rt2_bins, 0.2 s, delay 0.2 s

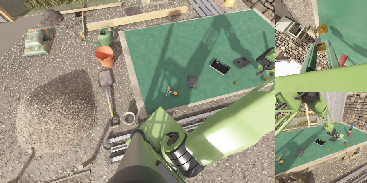R 1030 -227 73, 41 -67 -61, 22 73 -65, 25. Base. Camera -21 235 713, 25 26 -93, 72 -69 0

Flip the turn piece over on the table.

0 130 124 128 157 91 76 255 128 128 128
